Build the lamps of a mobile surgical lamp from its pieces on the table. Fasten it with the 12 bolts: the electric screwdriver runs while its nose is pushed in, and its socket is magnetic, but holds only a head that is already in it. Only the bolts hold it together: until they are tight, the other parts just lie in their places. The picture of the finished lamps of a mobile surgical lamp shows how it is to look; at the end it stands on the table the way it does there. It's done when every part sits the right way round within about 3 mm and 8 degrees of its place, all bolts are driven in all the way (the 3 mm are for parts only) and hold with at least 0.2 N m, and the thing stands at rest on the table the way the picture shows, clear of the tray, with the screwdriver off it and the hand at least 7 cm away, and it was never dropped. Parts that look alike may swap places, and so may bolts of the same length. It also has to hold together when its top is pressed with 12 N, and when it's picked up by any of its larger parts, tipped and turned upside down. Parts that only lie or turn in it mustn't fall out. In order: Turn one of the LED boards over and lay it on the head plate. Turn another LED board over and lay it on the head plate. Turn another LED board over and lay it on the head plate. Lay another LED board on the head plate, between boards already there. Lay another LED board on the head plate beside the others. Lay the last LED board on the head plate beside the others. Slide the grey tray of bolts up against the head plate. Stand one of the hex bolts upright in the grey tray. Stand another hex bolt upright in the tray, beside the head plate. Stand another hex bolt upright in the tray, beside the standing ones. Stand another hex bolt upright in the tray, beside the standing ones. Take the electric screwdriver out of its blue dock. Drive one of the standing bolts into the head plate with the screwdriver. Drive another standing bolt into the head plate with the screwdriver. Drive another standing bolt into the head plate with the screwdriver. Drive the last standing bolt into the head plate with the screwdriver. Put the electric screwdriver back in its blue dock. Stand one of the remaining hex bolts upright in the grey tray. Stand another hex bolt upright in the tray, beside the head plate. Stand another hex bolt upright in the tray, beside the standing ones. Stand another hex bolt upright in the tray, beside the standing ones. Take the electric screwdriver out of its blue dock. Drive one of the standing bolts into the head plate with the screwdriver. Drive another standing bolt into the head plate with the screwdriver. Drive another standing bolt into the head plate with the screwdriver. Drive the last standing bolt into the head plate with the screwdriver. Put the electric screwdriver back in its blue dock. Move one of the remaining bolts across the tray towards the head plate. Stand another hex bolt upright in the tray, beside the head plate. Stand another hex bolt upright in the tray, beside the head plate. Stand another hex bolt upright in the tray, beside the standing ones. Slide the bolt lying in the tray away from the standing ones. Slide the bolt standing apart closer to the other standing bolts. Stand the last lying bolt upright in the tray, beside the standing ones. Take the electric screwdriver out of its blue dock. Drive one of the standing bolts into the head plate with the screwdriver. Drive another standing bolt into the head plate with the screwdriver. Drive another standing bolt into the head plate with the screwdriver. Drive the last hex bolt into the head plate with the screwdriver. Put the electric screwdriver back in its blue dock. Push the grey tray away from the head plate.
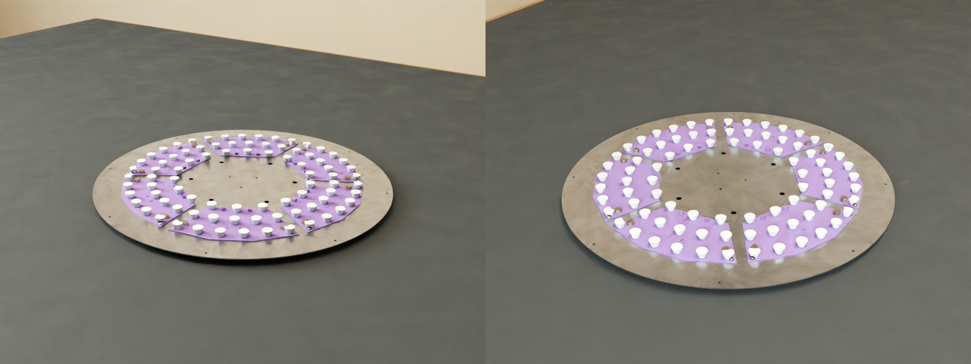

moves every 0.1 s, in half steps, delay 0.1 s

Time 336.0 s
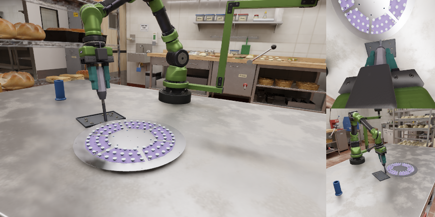C518 R449535409514598485426500433030e483445473

R502502499
R503500497
R503500495
R501500496
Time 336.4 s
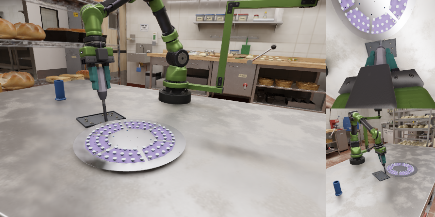C518 R449535410513598486426500433030e484445473

R499500496
R497500497
R495500497
R496502499
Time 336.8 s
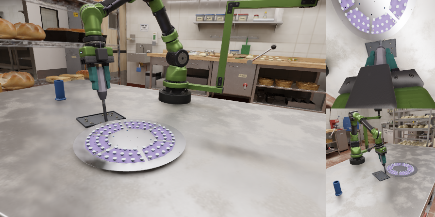C518 R449535409514598487426501433030e483445473

R497502503
R499500504
R501500504
R502500501
